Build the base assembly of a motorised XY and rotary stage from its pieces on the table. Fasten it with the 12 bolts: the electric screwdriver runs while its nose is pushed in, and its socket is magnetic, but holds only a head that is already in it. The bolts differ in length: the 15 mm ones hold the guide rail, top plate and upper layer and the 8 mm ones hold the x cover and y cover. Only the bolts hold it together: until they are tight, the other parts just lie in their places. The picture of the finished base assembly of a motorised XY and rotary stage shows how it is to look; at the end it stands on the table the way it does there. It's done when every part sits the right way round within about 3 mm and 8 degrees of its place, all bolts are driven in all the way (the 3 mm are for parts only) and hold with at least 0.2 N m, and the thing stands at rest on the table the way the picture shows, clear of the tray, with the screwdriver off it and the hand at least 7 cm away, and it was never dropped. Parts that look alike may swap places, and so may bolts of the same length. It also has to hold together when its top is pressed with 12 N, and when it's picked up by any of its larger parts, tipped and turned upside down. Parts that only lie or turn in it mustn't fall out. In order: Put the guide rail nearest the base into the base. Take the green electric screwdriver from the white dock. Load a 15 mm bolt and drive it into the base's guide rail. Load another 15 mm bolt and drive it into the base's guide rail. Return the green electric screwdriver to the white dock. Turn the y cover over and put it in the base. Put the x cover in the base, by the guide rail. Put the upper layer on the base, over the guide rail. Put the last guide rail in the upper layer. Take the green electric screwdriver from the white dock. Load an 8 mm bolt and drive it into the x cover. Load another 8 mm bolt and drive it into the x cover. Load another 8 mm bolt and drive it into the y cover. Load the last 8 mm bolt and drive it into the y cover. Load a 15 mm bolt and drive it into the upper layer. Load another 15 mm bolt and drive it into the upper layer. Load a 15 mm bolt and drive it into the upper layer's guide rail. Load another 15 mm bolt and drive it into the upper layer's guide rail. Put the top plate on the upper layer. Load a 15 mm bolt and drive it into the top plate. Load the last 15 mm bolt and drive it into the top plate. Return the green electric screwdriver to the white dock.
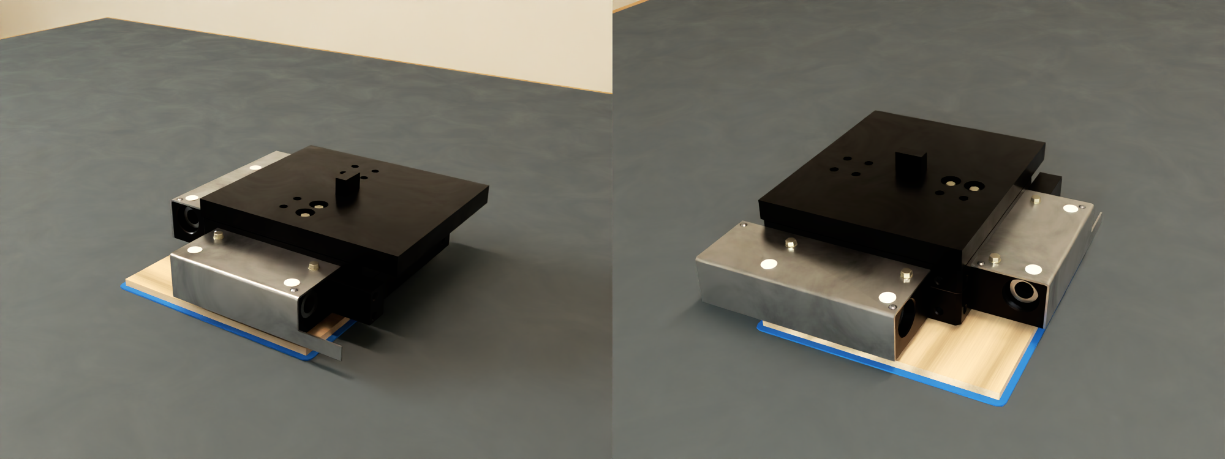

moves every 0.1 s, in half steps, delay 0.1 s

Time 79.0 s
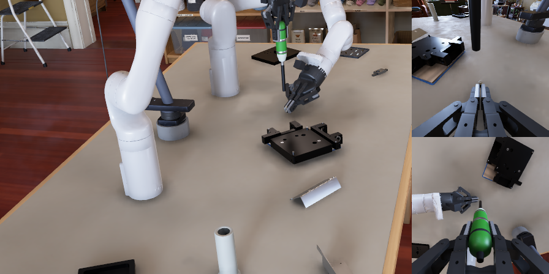C526 R539649699499600500430500429031e483556644 L542708702437546438430500571003e583630818

R502538506
R503534501
R501528497
R499520498
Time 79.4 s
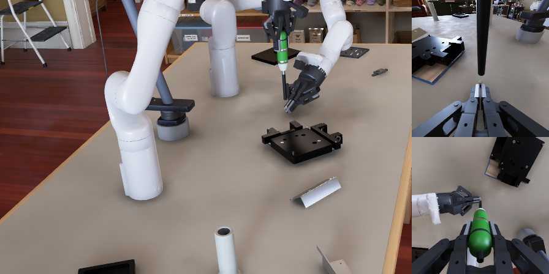C526 R539657700500600501429500429031e485558646 L542708702437547438430500571003e583630818

R501508497
hold
hold
R500498500
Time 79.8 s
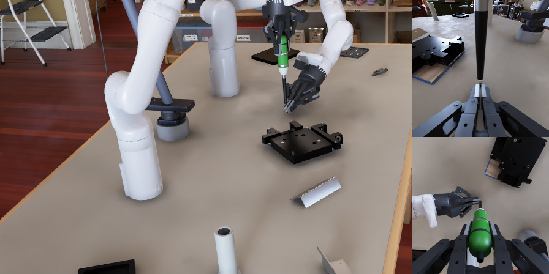C526 R539659700500600501429500429031e485558646 L542708702437547438430500571003e583630818

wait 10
R500500500
R500504500
R500508500
R500508500498502501500 L500498500
R500504500
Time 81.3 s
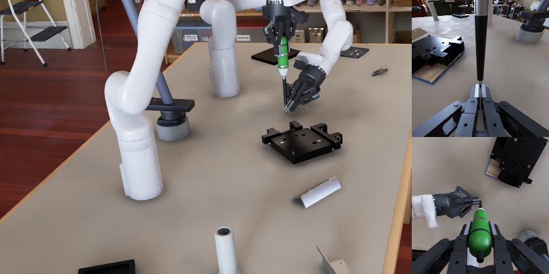C526 R539661700500600501429500429031e486559647 L542708702437547438430500571003e583630818

hold
hold
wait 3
R501500502
R501502504
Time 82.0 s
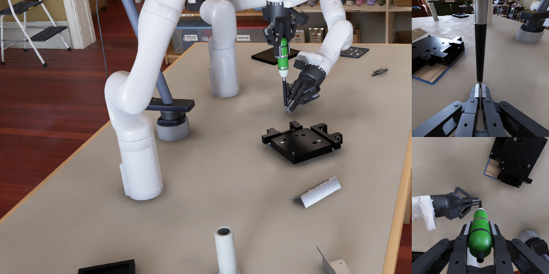C526 R539661700499600500429500430031e486559647 L542708702437547438430500571003e583630818

R501504504
hold
L500500500
hold
hold
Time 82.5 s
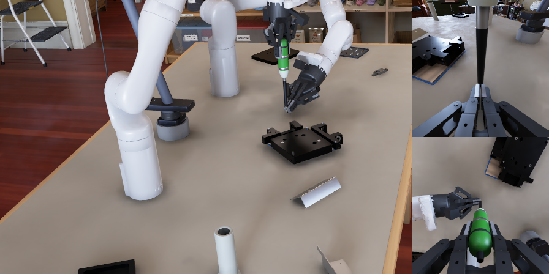C526 R539662700499600500429500430031e486559648 L542708702437547438430500571003e583630818

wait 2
R500498500500484500500
R500498500500462500500
R500500500500448500500
R499500498500444500500
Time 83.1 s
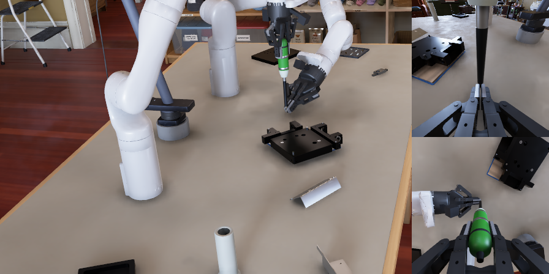C526 R539662700499600500438500422031e487559647 L542708702437547438430500571003e583630818

R499498498502446499500
R499498498502446499500
R500498500500446500500
R500498500500446500500
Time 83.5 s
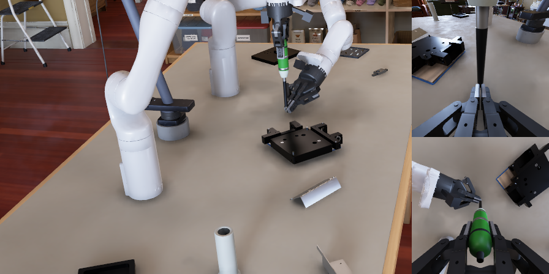C526 R539662700499600500473500404031e489560644 L542708702437547438430500571003e583630818

R500500500500470500500
R500498500502506499500
R501498502502518499500
hold
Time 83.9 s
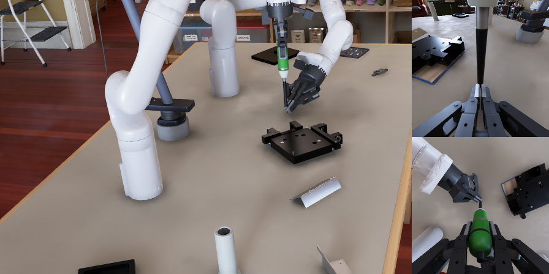C526 R539662700499600500491500400031e490560643 L542708702437547438430500571003e583630818

R501498502499502498500
hold
hold
hold
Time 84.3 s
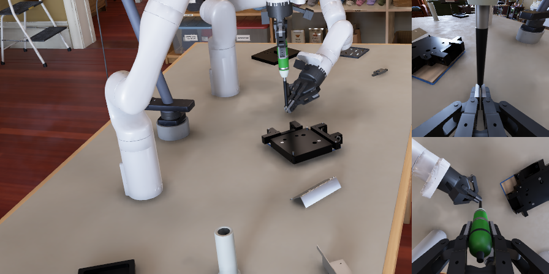C526 R539662700500600500489500401031e489560644 L542708702437547438430500571003e583630818

R497500499500492500500
R497500497500472500500
R498500494500454500500
R500498496498446501500
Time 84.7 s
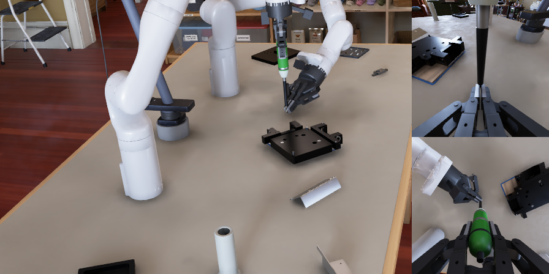C526 R539662700500600500498500400031e490559643 L542708702437547438430500571003e583630818

R499498498498444501500
R500500500500444500500
R501500497500446500500
R501500497501446502500
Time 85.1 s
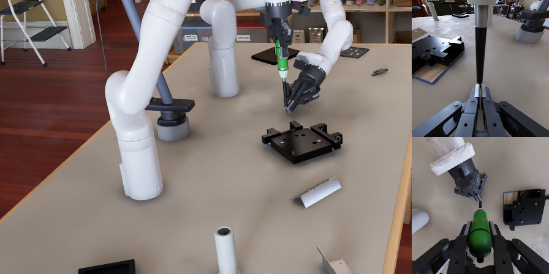C526 R539662700500600499537500407031e492560641 L542708702437547438430500571003e583630818

R500500500501458502500
R502498499500492500500
R500498500500516500500
hold
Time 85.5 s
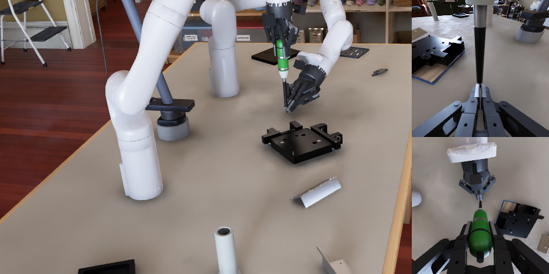C526 R539662699499600500559500419031e494561639 L542708702437547438430500571002e583630818

hold
hold
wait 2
R500500500500504500500
R499500503500524500500
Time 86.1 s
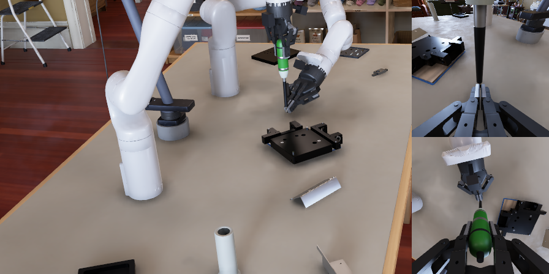C526 R539662699499600500554500416031e493560640 L542708702437547438430500571002e583630818

R499500503500544500500
R500498504500554500500
R501498502499554498500
R501498502499554498500
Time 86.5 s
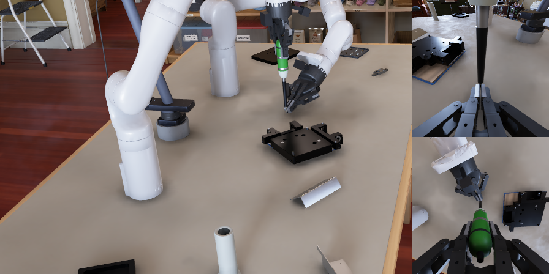C526 R539662700499600500526500403031e491560642 L542708702437547438430500571003e583630818

R498500501500554500500
R500498500500554500500
R500498500500548500500
R500498500500520500500
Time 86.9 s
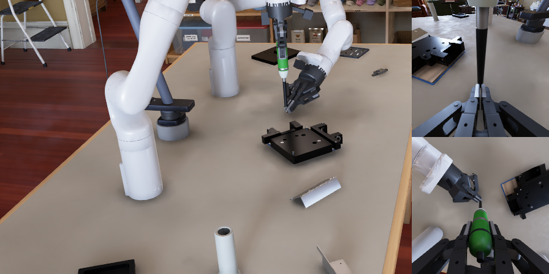C526 R539662700500600500487500401031e489559644 L542708702437547438430500571003e583630818

R499498498500490500500
R499496498500482500500
hold
hold
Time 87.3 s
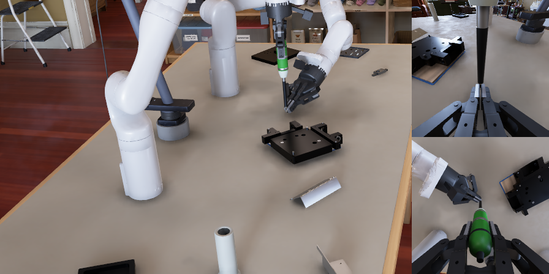C526 R539662700500600500489500401031e489559644 L542708702437547438430500571003e583630818

R501500502
hold
R500498500500502500500
R500500500500518500500
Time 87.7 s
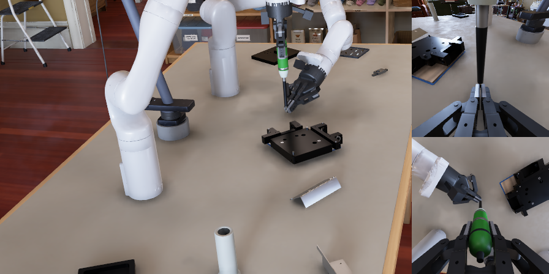C526 R539662700500600500489500401031e489559644 L542708702437547438430500571003e583630818

R500502500500540500500
R500502500500552500500
R500500500498554501500
R501500502498554501500
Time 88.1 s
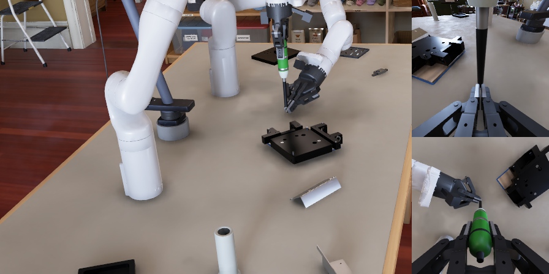C526 R539662700500600501461501408031e487559645 L542708702437547438430500571003e583630818

R501500502498556501500
R500500500500556500500
R499500498500552500500
R500500500500524500500
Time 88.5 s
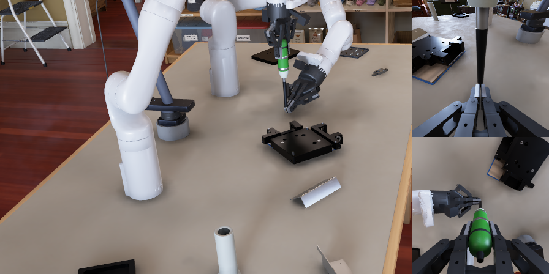C526 R539662700500600500432500427031e486559648 L542708702437547438430500571003e583630818

R500500500498492501500
R500500500498482501500
hold
hold
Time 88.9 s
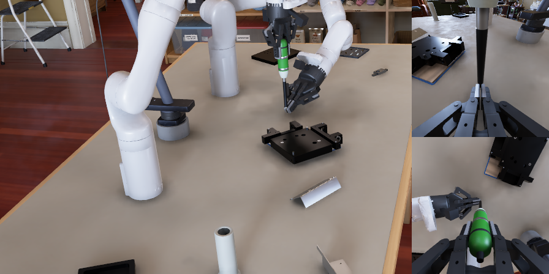C526 R539662700500600500428500430031e485559648 L542708702437547438430500571002e583630818

hold
hold
hold
R500500500500490500500
R499498498500468500500
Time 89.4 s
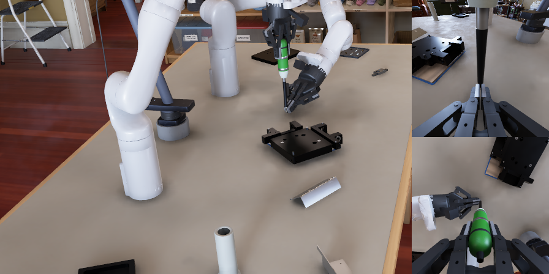C526 R539662700500600500429500429031e485559648 L542708702437547438430500571002e583630818

R499498498500452500500
R500498500500446500500
R500500500498444501500
R500500500498444501500
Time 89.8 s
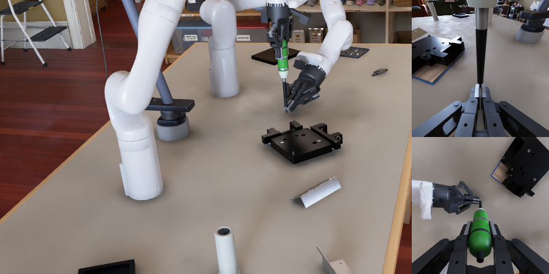C526 R539662700500600500457500410031e487559646 L542708702437547438430500571003e583630818

R501498497500446500500
R499498498500446500500
R500496500500462500500
R500498500500496500500
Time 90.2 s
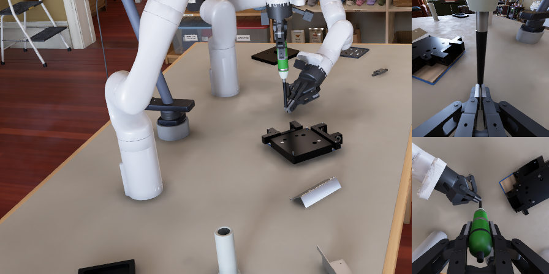C526 R539662700499600500491500400031e489559644 L542708702437547438430500571003e583630818

R500498500500516500500
R500498500500514500500
hold
hold
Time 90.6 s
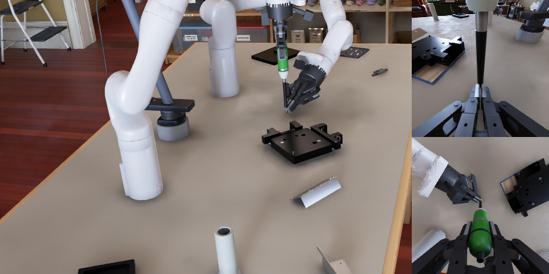C526 R539662700499600500489500401031e489560644 L542708702437547438430500571003e583630818

hold
hold
L500502500499500498504
hold
hold
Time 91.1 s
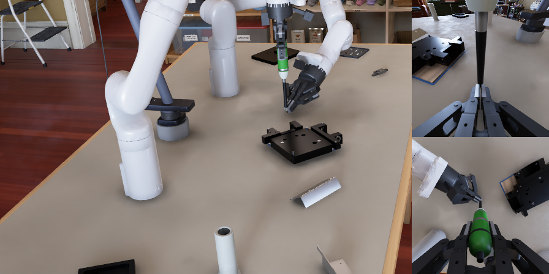C526 R539663700499600500489500401031e489560644 L542708702437547438430500571011e583630818

hold
hold
hold
hold
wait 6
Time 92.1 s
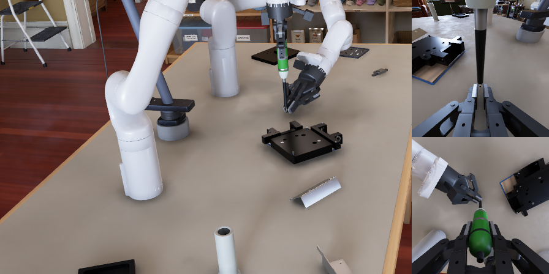C526 R539662700499600500489500401031e489560644 L542708702437547438430500571010e583630818

R500494500
R500486500
R500472500
R499456503
R499452503
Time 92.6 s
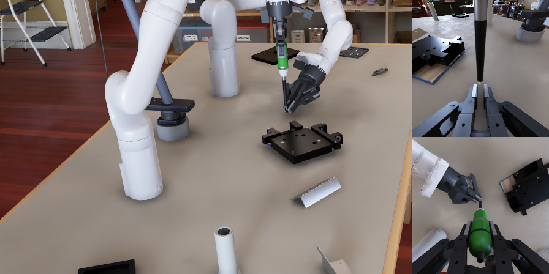C526 R539659700499600500489500401031e488559643 L542708702437547438430500571010e583630818

R500462500
R501482497
R499494498
R500496500
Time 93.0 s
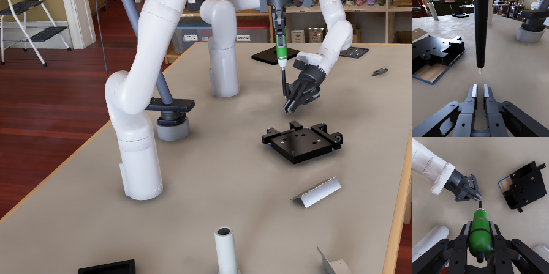C526 R539653700499600500489500401031e487558643 L542708702437547438430500571010e583630818

hold
hold
hold
hold
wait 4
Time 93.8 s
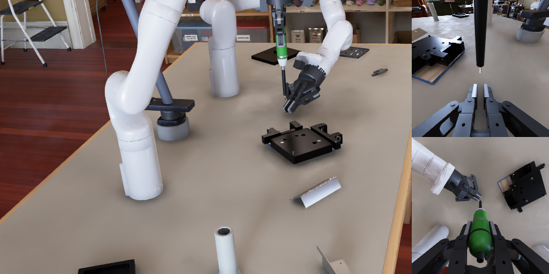C526 R539652700499600500489500401031e487558643 L542708702437547438430500571010e583630818

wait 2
L500498500
R501494497500502500500 L503496503
R502486489500506500500 L510490509501498502500
R506480472499512498500 L520484518503496503500
R511480444500524500500 L528476528511494507500
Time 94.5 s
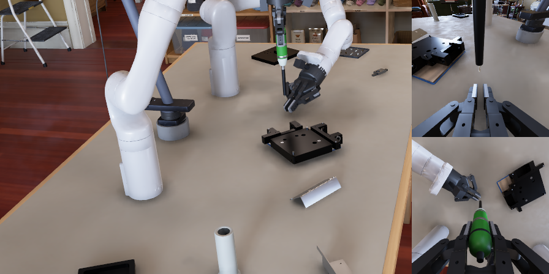C526 R539652699499600500487500401031e487558642 L543707703437547438429500571010e582629819

R514486420500532500500 L533470537519490510500
R517492399500540500500 L539466545527482515500
R515498394500542500500 L540470553534476521500
R514504392500544500500 L541478562539472524500
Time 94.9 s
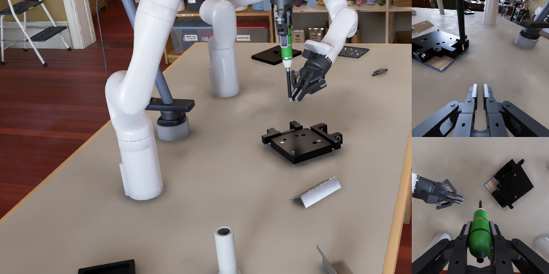C526 R542649684500600500466500406031e483553635 L549701710439550439424486564010e578618822

R514508396500544500500 L541488568542470525500
R513514405500542500500 L540492571541470523500
R513522416500536500500 L538496571541468523500
R511528438498526501500 L540500571541466523500
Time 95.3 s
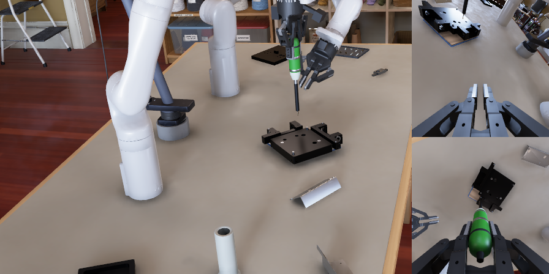C526 R545651663500600501439501421031e478549626 L558698724443557442418458539010e571601821

R507530461498516501500 L539502569539466524500
R502528482 L542500570538466522500
R502520493500502500500 L542498572538464520500
R502510499 L542498572539464519500
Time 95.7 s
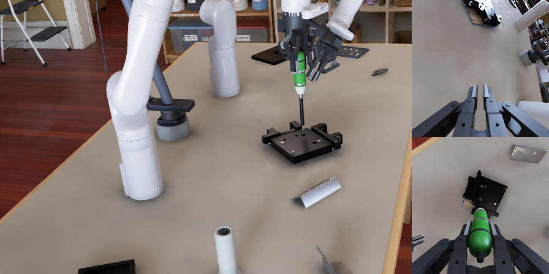C526 R546657653500600500429500430031e479549624 L566698738447564445421438503010e566590819

L539498573538462520500
L538496571538462520500
R498498501 L539496575537460518500
L542496570534460517500
